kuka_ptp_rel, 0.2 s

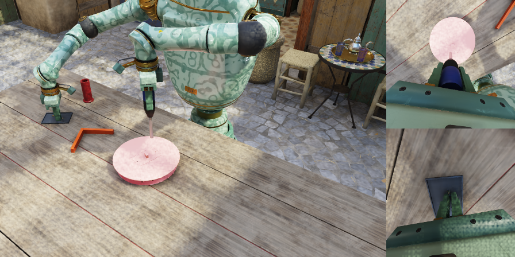R joints 57 60 -66 77 98 -87 85, 485 -454 15, 0 0 -100, 70 72 0, 7. L joints 115 20 -103 99 134 -98 59, 464 54 264, 1 0 -100, -72 -69 -1, 37. Torso joints 308. Base. Camera 1137 678 836, -67 -45 -60, -57 82 1

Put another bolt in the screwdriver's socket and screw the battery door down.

R: PTP_REL {A1 -0.07, A2 0.20, A3 0.04, A4 0.13, A5 0.05, A6 0.05, A7 -0.08}
R: GRIP(8.3)
L: GRIP(0.0)
